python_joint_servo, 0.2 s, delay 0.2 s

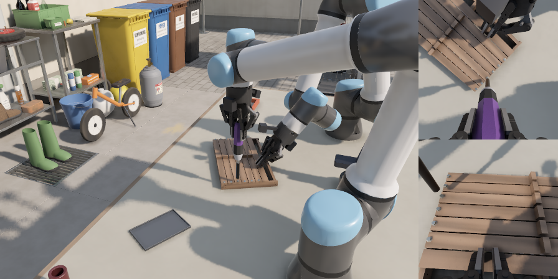R joints 50 21 142 197 102 17, 306 9 812, 52 29 -80, 50 -87 0, 10. L joints 26 -10 119 108 91 96, 358 129 973, -1 2 -100, -94 34 2, 27. Camera 72 1046 1454, 34 -82 -47, -93 -38 -2
right.servo_j([0.881, 0.359, 2.470, 3.438, 1.784, 0.289])
right.gripper.move(0.010)
left.servo_j([0.452, -0.169, 2.069, 1.884, 1.581, 1.675])
left.gripper.move(0.027)

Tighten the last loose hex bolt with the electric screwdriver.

right.servo_j([0.880, 0.379, 2.467, 3.444, 1.781, 0.287])
left.servo_j([0.461, -0.158, 2.080, 1.907, 1.580, 1.683])
left.gripper.move(0.017)
